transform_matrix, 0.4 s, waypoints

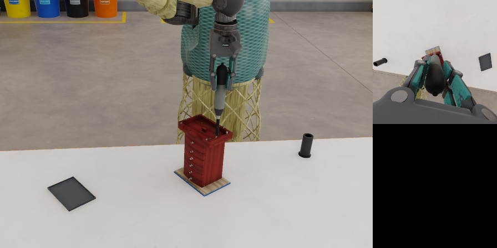R 746 -41 402, 1 0 -100, 10 -100 1, 30. Base. Camera 1823 -92 854, -87 -4 -49, -6 100 3
matrix: 0.995 0.099 0.008 0.746 0.099 -0.995 -0.005 -0.041 0.007 0.005 -1.000 0.402; gripper: 0.030
base: 0.000 0.000 0.000

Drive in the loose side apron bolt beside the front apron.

matrix: 0.995 0.099 0.007 0.745 0.099 -0.995 -0.003 -0.040 0.006 0.004 -1.000 0.401; gripper: 0.000
